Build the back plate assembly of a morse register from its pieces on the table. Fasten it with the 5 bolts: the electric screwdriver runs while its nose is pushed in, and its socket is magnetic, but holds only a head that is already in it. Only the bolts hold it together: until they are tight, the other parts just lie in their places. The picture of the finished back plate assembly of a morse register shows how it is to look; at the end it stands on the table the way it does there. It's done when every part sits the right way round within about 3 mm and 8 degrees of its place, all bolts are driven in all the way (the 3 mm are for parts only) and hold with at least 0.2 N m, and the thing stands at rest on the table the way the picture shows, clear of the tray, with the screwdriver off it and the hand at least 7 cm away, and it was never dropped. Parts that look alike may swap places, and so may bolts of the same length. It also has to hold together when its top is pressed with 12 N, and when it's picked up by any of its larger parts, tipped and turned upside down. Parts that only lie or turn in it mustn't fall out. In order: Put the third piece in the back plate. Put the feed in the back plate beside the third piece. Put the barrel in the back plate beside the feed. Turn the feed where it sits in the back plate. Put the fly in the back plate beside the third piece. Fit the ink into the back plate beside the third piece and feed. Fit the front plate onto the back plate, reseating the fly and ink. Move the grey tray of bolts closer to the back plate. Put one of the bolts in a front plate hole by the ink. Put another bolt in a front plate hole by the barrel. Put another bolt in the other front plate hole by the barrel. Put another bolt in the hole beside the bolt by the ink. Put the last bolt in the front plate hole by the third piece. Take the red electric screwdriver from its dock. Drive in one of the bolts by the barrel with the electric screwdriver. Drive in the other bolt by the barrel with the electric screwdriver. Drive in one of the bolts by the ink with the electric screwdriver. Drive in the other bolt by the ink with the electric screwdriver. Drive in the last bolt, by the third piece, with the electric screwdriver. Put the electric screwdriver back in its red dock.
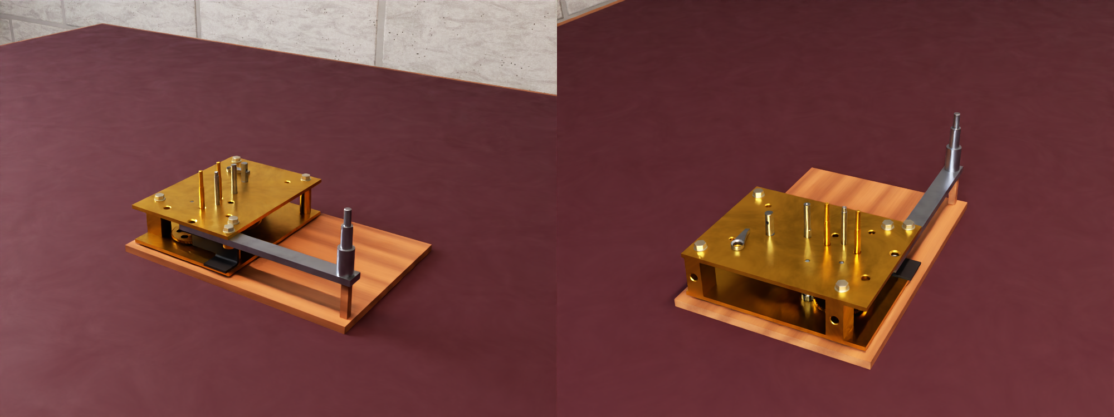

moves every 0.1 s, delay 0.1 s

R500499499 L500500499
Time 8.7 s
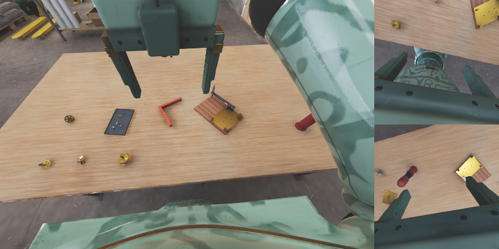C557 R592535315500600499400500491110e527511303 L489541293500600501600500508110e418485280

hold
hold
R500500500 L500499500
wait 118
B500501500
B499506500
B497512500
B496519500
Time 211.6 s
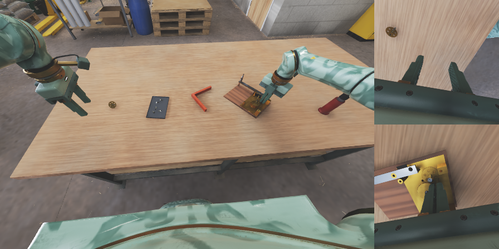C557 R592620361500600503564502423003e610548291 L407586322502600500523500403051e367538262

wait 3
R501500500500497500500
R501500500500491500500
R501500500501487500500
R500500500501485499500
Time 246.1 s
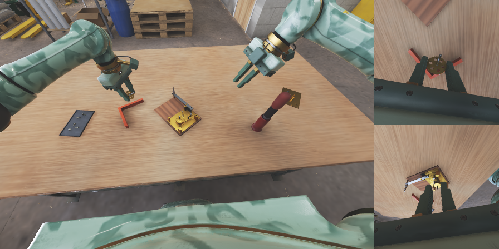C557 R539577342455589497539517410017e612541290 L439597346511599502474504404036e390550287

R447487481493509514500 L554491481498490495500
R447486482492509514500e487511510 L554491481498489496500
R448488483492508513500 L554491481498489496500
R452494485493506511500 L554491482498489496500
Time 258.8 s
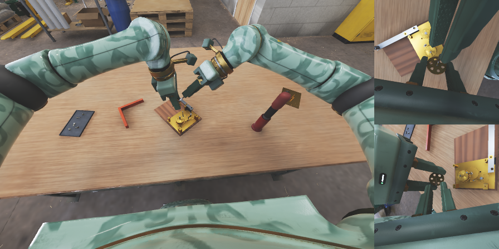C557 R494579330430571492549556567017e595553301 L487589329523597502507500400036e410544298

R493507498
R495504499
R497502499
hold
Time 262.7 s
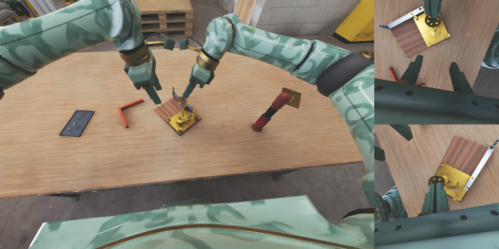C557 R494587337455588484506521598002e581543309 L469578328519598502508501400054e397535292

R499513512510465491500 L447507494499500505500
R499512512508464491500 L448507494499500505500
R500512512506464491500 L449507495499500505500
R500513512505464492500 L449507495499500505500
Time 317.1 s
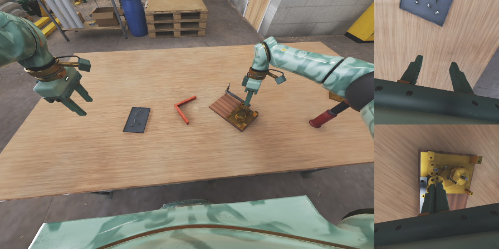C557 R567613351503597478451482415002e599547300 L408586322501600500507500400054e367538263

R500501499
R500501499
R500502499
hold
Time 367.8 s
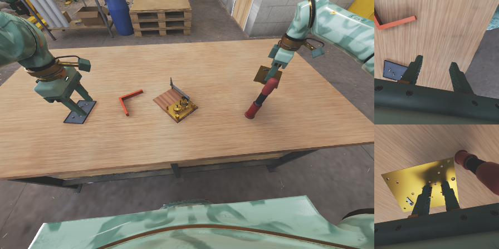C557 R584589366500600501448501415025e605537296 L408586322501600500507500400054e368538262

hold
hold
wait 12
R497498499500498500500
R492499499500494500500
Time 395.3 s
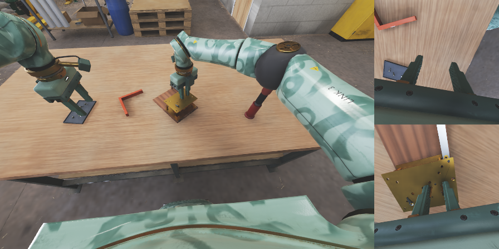C557 R493609360500600500574500568025e546541312 L408586322501600500507500400054e368538262

hold
hold
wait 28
R500500499
hold
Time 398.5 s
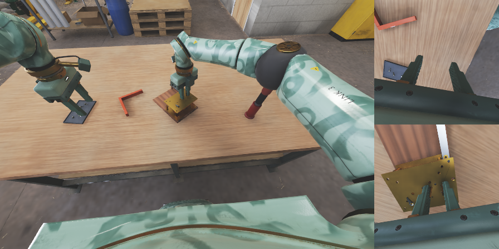C557 R493610359500600500574500568025e546541312 L408586322501600500507500400054e368538262

R500500499
hold
hold
hold
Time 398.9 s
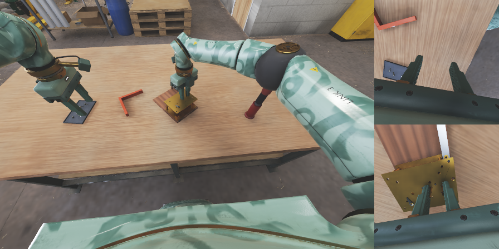C557 R493610359500600500574500568025e546542312 L408586322501600500507500400054e368538262

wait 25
R500498500
R499499500
R497499500
R498499500500499500500
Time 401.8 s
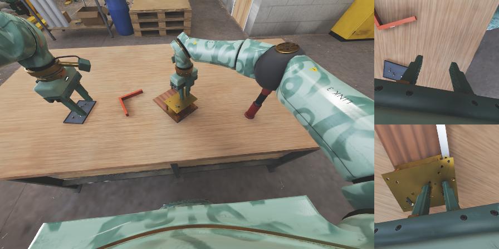C557 R493610360500600500574500567025e546542312 L408586322501600500507500400054e368538262

R499500500
R500501499
hold
R501499499
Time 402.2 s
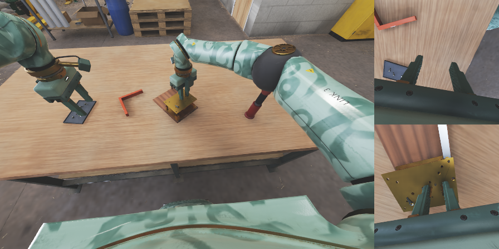C557 R492611360500600500573500568025e545542312 L408586322501600500507500400054e368538262

hold
hold
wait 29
R499499499
hold
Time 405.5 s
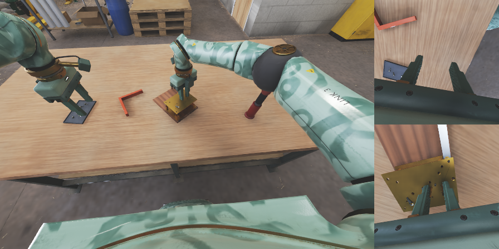C557 R493611360500600500573500568025e545543312 L408586322501600500507500400054e368538262

hold
hold
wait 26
R500500499
R500501499
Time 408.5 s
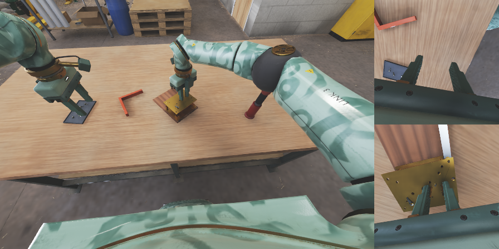C557 R492611360500600500573500568025e545543312 L408586322501600500507500400054e368538262

hold
hold
hold
hold
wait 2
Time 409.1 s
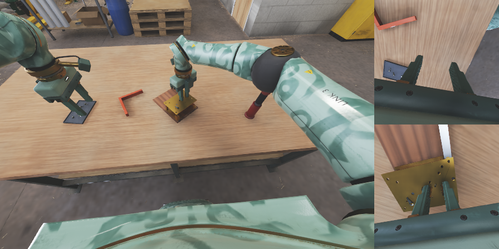C557 R492612360500600500573500568025e545543312 L408586322501600500507500400054e368538262

hold
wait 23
R501499499500501500500
hold
R501501499
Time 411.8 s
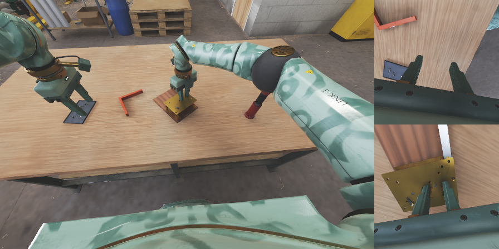C557 R493612360500600500574500567025e545543312 L408586322501600500507500400054e368538262

R501503499
R500504499
R500504499
R500503499
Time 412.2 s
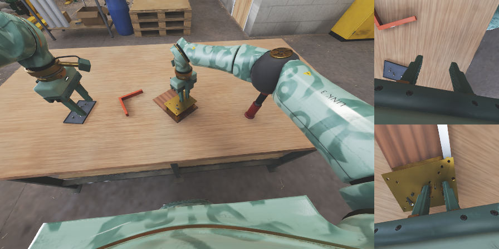C557 R493614360500600500574500567025e545544312 L408586322501600500507500400054e368538262

R501502499
hold
R500499499
hold
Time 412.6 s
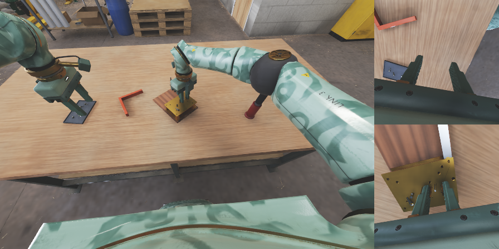C557 R493616359500600500574500567025e545545312 L408586322501600500507500400054e368538262

hold
hold
hold
hold
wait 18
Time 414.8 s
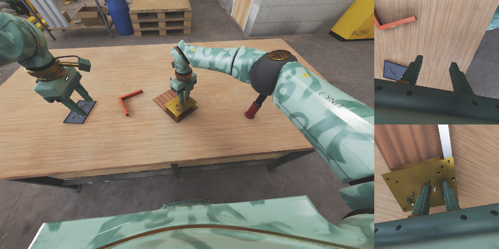C557 R493616359500600500574500567025e544545312 L408586322501600500507500400054e368538262

hold
hold
hold
hold
hold
hold
R500499499
R500501499
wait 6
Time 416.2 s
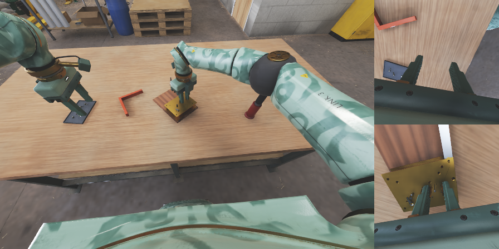C557 R493616359500600500574500567025e544545312 L408586322501600500507500400054e368538262

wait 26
R500499500
hold
R500499500
hold
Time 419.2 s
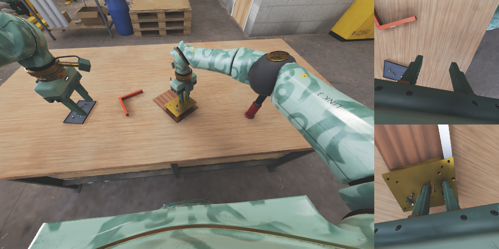C557 R493616360500600500574500567025e544546312 L408586322501600500507500400054e368538262

hold
R500500500
hold
hold
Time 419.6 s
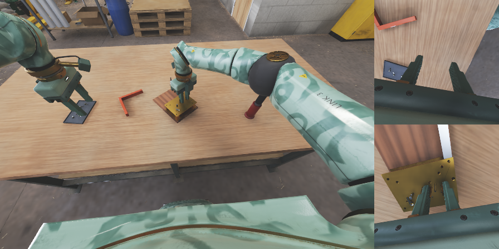C557 R493616360501600500574500567025e544546312 L408586322501600500507500400054e368538262

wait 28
R500499500500500501500
hold
hold
R500499499
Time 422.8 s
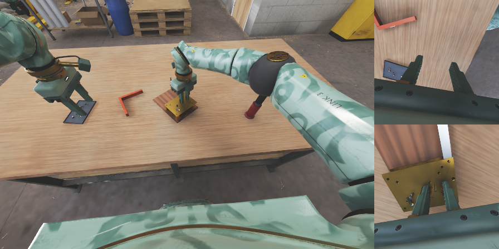C557 R493616360500600500574500567025e544546312 L408586322501600500507500400054e367538262

R500500499
hold
R500501499
hold
hold
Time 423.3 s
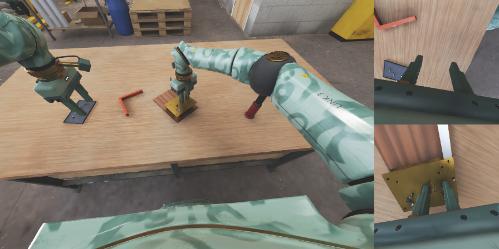C557 R493616360500600500574500567025e544546312 L408586322501600500507500400054e368538262

hold
hold
hold
hold
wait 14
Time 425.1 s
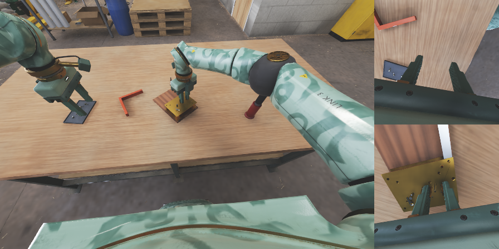C557 R493616360500600500574500567025e544546312 L408586322501600500507500400054e368538262

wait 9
R500501500
hold
R500499500
R500498500
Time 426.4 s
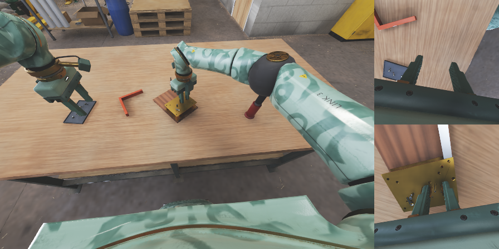C557 R493616360500600500574500568025e544546312 L408586322501600500507500400054e368538263

R500497500500499501500
R500496500
hold
hold
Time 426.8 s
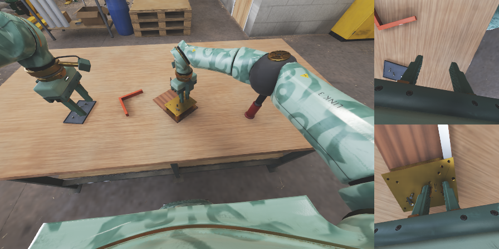C557 R493616360500600500573500568025e544545312 L408586322501600500507500400054e368538262

hold
R500499499
hold
R500497499
R500494499
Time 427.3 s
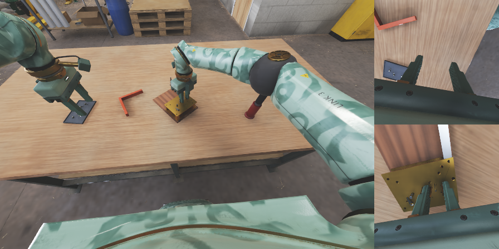C557 R493616360500600500573500568025e544545312 L408586322501600500507500400054e368538262

R500492499
R500492499
R500492499
R500492499
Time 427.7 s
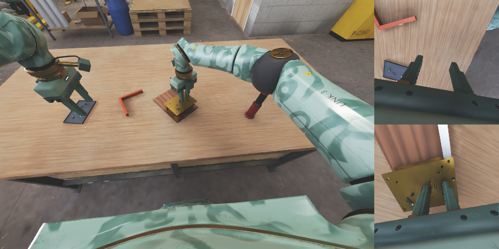C557 R493614360500600500573500568025e545544312 L408586322501600500507500400054e368538262

R500492499
R500492499
R500492499
R500492499
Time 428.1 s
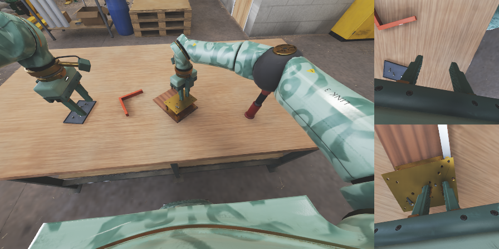C557 R493611360500600500573500568025e545542312 L408586322501600500507500400054e368538262

R500492499
R501492500
R501494500
hold
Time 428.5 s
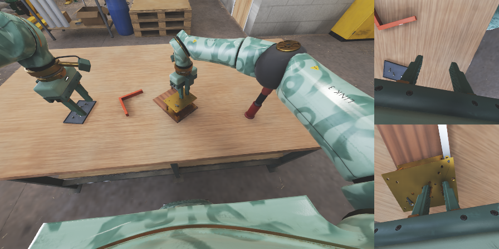C557 R493608360500600500573500568025e546541312 L408586322501600500507500400054e368538262

R500498499
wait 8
R500497499
R500494499
R498492496
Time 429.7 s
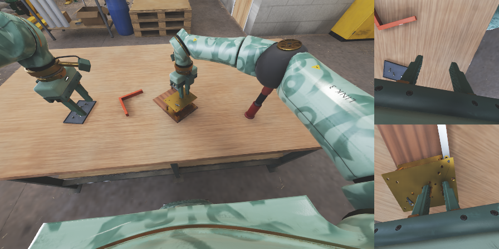C557 R493608360500600500573500568025e546540312 L408586322501600500507500400054e368538262

R494491491
R489491484
R483492476500501500500
R478495468e499501500
